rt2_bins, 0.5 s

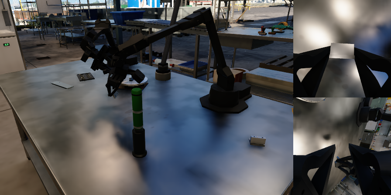R 388 53 150, -33 74 -59, -34 49 80, 28. L 474 170 88, 11 -35 -93, -78 -61 14, 43. Camera 915 945 438, -58 -71 -40, -77 64 -3

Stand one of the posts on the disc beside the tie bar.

0 188 118 159 186 130 102 147 127 97 155 97 86 89 128
